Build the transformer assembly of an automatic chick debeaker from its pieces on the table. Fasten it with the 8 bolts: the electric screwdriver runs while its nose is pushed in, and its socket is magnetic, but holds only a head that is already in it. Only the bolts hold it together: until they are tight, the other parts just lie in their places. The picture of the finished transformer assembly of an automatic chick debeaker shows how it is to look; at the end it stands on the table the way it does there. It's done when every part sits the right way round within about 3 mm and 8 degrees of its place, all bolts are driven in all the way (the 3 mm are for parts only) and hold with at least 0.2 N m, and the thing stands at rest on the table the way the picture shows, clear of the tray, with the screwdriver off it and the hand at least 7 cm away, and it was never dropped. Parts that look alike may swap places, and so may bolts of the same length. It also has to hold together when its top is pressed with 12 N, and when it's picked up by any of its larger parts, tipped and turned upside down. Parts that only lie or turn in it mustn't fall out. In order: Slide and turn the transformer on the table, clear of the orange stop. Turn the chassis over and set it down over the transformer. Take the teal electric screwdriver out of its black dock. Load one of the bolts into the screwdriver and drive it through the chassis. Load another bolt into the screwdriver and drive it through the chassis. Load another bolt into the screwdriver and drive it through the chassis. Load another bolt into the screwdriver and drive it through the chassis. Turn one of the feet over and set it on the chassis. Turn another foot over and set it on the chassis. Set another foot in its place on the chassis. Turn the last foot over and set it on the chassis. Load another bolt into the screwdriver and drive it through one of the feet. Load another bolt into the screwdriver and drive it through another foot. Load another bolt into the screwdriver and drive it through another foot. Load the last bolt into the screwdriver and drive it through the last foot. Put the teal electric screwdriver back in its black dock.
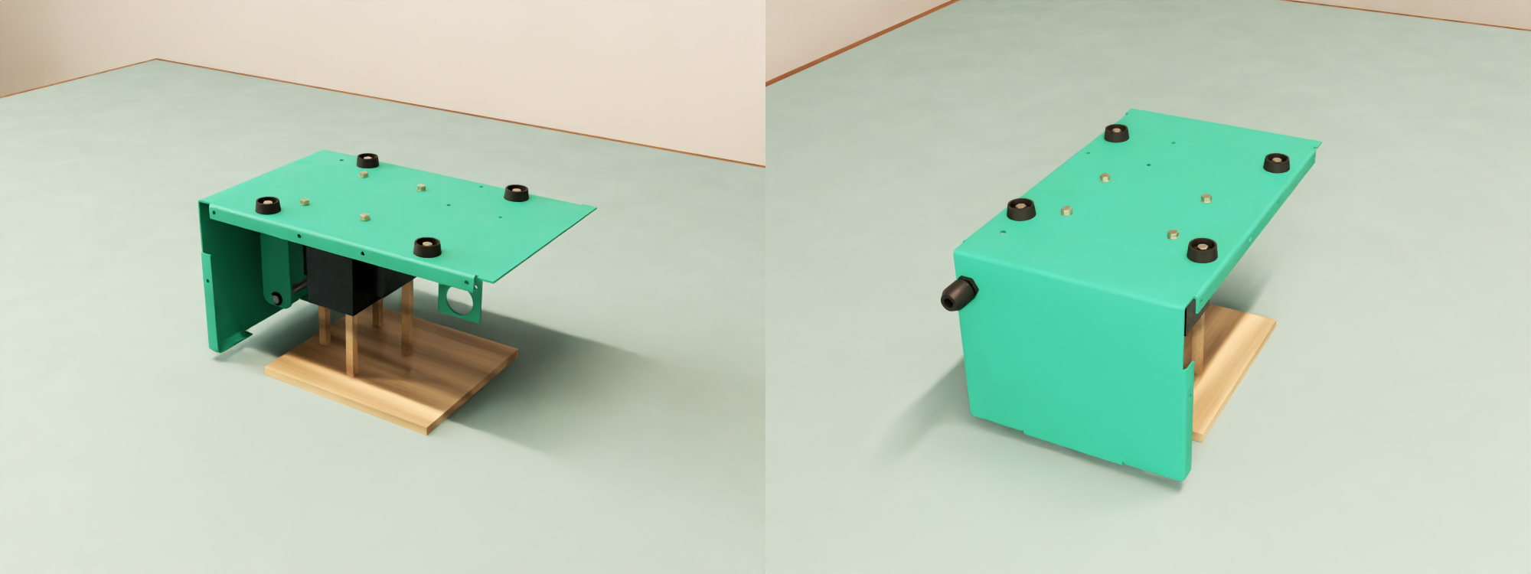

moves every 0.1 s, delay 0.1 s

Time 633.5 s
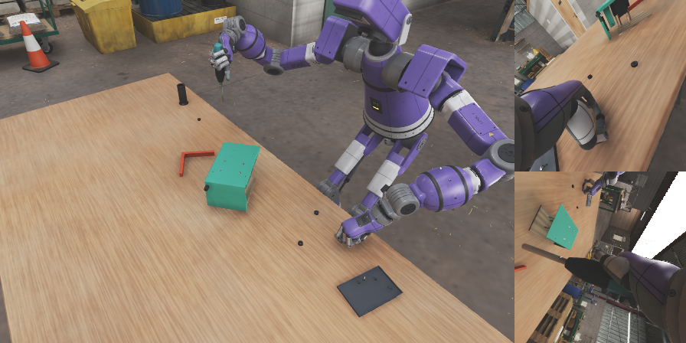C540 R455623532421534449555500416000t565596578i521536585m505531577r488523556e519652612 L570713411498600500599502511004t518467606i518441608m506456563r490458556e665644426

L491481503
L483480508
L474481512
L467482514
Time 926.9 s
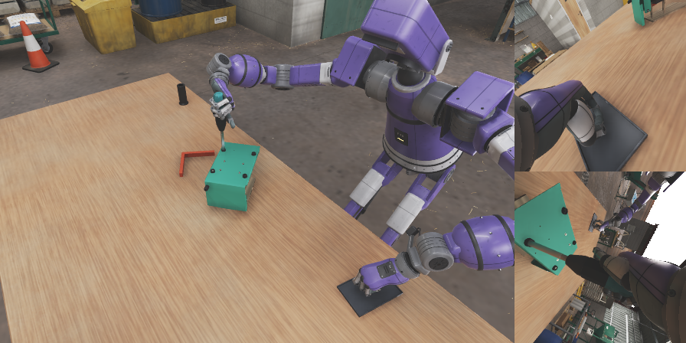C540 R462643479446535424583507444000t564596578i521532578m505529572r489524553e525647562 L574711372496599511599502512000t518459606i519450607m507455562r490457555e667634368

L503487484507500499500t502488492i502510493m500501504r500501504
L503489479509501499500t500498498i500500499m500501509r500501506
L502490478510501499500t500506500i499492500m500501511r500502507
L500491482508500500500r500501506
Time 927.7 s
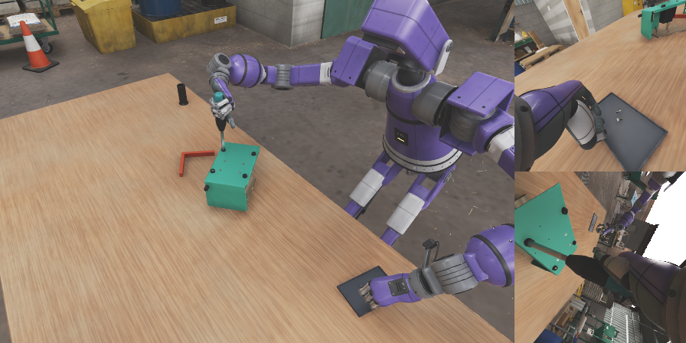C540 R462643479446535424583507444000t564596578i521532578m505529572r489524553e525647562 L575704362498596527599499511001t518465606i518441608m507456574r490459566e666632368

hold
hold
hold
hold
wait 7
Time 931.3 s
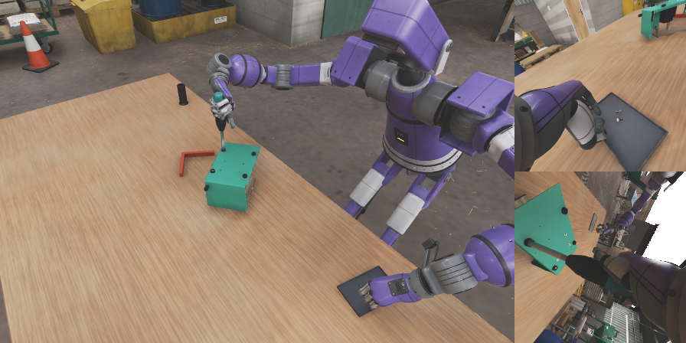C540 R462643479446535424583507444000t564596578i521532578m505529572r489524553e525647562 L575704362498596527599499511001t518465606i518441608m507456575r490459566e666632368

hold
hold
hold
hold
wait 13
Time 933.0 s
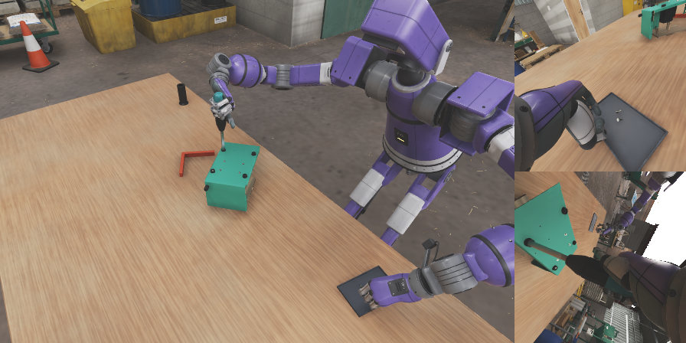C540 R462643479446535424583507444000t564596578i521532578m505529572r489524553e525647562 L575704362498596527599499511001t518465606i518441608m507456575r490459566e666632368

hold
hold
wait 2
L501500502499492499500
L503499505498482498500
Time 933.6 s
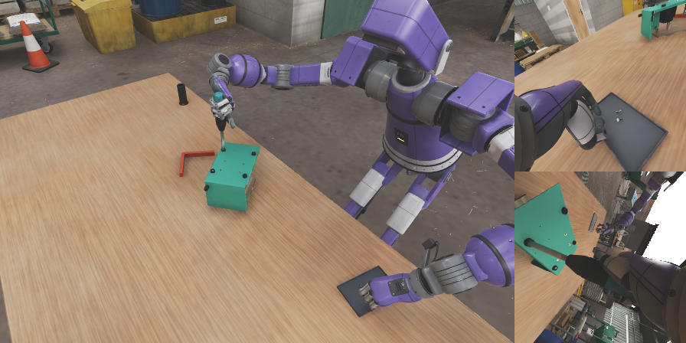C540 R462643479446535424583507444000t564596578i521532578m505529572r489524553e525647562 L575704362498596527599499511001t518465606i518441608m507456575r490459566e666632368

L504497507498476498500i500499500
L503496507497475499500
L502496507497474499500t500501500
L502496507497473498500
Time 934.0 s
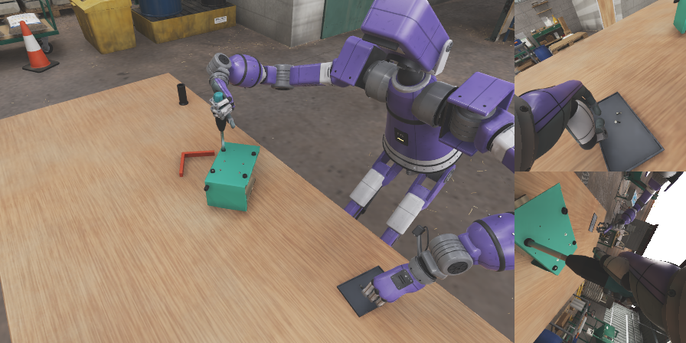C540 R462643479446535424583507444000t564596578i521532578m505529572r489524553e525647562 L576703364493597522591497542002t518465606i518441608m507456575r490459566e672630369

L502496506496472498500
L502495506496472498500
L502496507497472498500t500501500
L502499507497473499500
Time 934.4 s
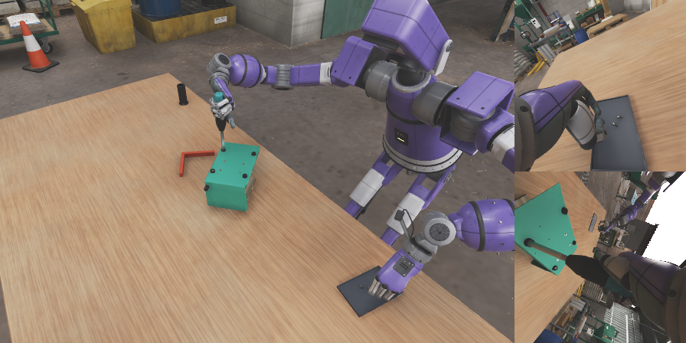C540 R462643479446535424583507444000t564596578i521532578m505529572r489524553e525647562 L577701367488598513566498575002t518466606i518440608m507456575r490459566e671631369

L502500506498472500500
L503502506499473501500
L503504507499473501500
L503505508500473502500
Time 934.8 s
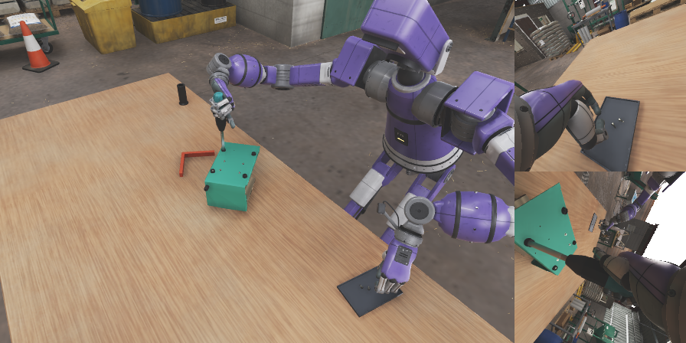C540 R462643479446535424583507444000t564596578i521532578m505529572r489524553e525647562 L578701369484599504531501595003t518466606i518440608m507456575r490459566e664636368

L503506507500473503500
L503507507500473503500e475515500
L503506507500474503500
L503506508500473503500
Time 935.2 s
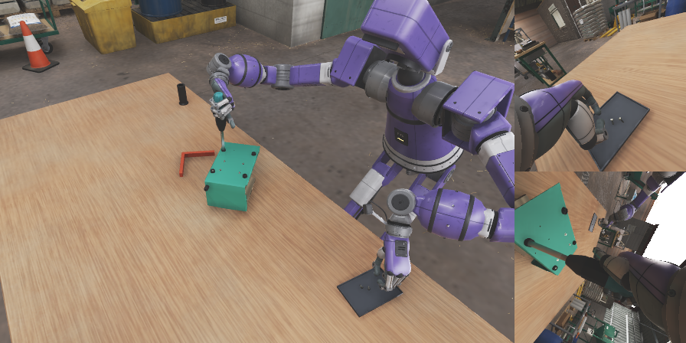C540 R462643479446535424583507444000t564596578i521532578m505529572r489524553e525646562 L579703372479598496490501600003t518466606i518440608m507456575r490459566e654643367

L503506508500472503500
L503506507500473503500e477514504
L502505506499480503500
L500502503499490501500e490502501
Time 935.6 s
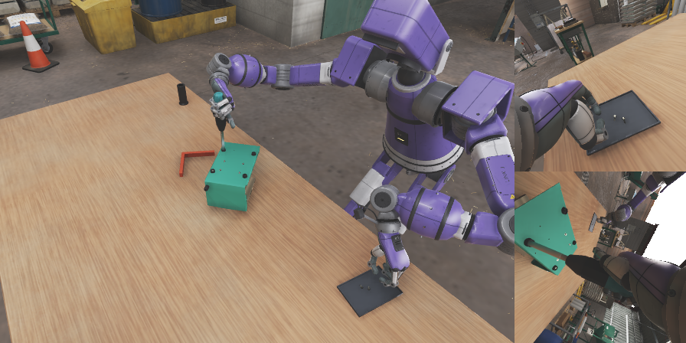C540 R462643479446535424583507444000t564596578i521532578m505529572r489524553e525646562 L580705375477596487451500587003t518466606i518440608m507456575r490459566e644650369

hold
L500500499
hold
hold
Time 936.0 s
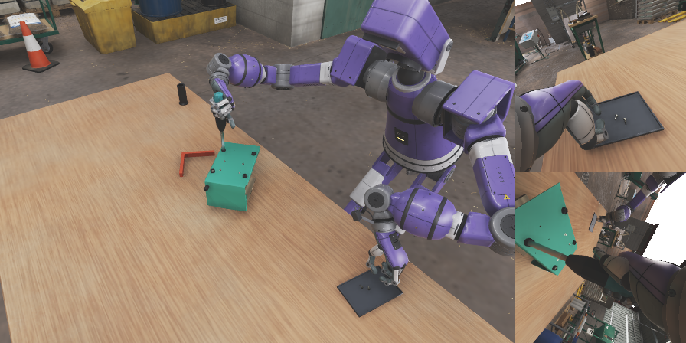C540 R462643479446535424583507444000t564596578i521532578m505529572r489524553e525646562 L581706375477596484444500583003t518466606i518440608m507456575r490459566e641651369

hold
hold
hold
hold
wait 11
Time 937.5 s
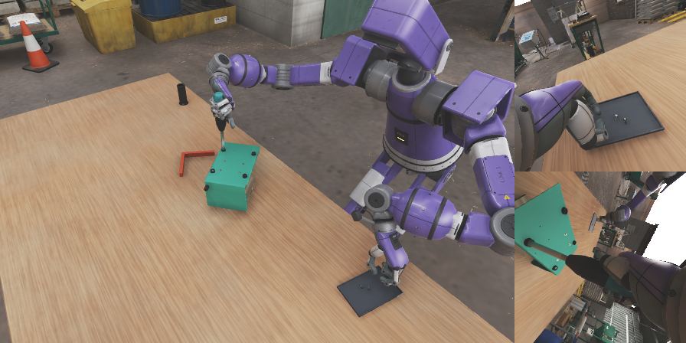C540 R462643479446535424583507444000t564596578i521532578m505529572r489524553e525646562 L581706375477596485444500583003t518466606i518440608m507456575r490459566e642651369

hold
hold
hold
hold
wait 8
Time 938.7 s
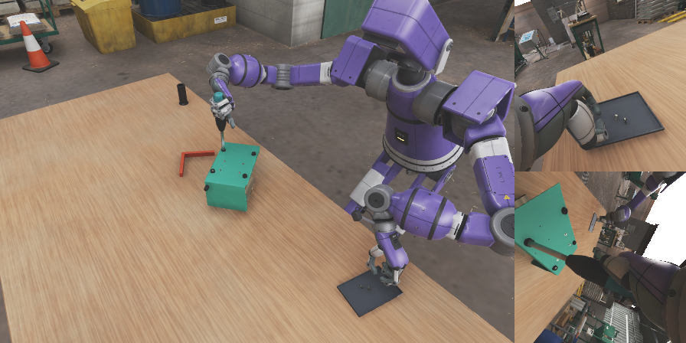C540 R462643479446535424583507444000t564596578i521532578m505529572r489524553e525646562 L581706375477596485444500583003t518466606i518440608m507456575r490459566e642651369

Lt500501500i500498499
L493505495
L485510489
L485512488
L489512492
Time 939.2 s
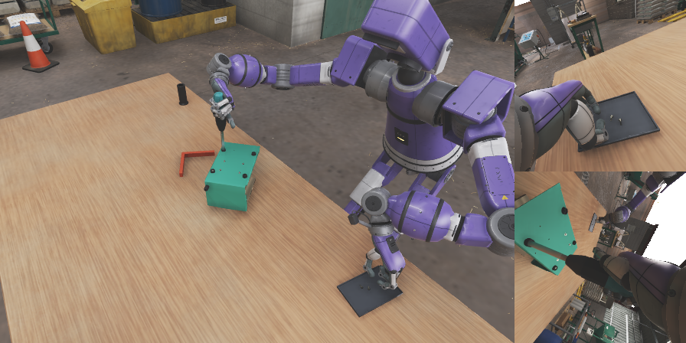C540 R462643479446535424583507444000t564596578i521532578m505529572r489524553e525646562 L577708373477596485444500583005t518467606i518439607m507456575r490459566e640652370

L495510497
L499507499
L501504500t500501500
L500503500
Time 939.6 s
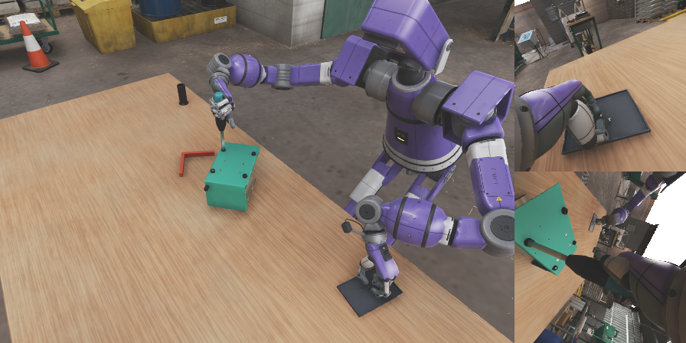C540 R462643479446535424583507444000t564596578i521532578m505529572r489524553e525646562 L575712371477596485444500583005t518467606i518439607m507456575r490459566e638653371

hold
Lt500501501i499499501
hold
hold
Lt500501502
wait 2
Lt500499501i500502501
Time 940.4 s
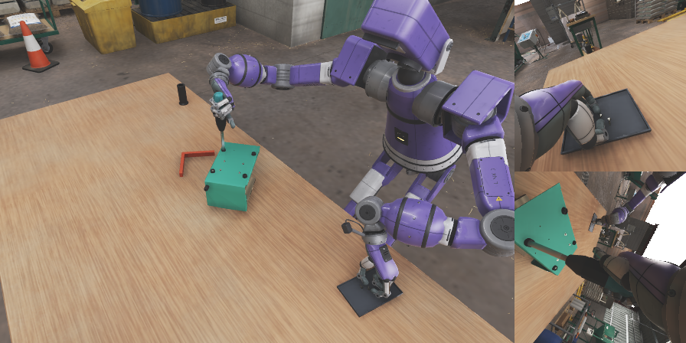C540 R462643479446535424583507444000t564596578i521532578m505529572r489524553e525646562 L575712371477596484444500583005t518467606i518438607m507456575r490459566e638653371

Lt500496500i501505500
hold
Li501505500
Li500505500
hold
